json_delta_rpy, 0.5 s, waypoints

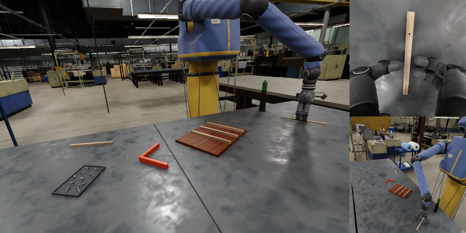R 692 221 9, 0 1 -100, 47 -88 -1, 27, tips 0 -26 158, 15 24 160, -15 24 160. Base. Camera 1337 -765 374, -91 28 -31, 31 95 -6

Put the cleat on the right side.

{"arm": {"position": {"x": 0.4, "y": -0.8, "z": -7.7}, "thumb": {"thumb_x": 0.0, "thumb_y": 0.1, "thumb_z": 0.0}, "index": {"index_x": 0.0, "index_y": 0.1, "index_z": -0.1}, "middle": {"middle_x": 0.0, "middle_y": 0.1, "middle_z": -0.1}}, "base": {"forward": 0.0, "left": 0.1, "turn_left": 0.0}}
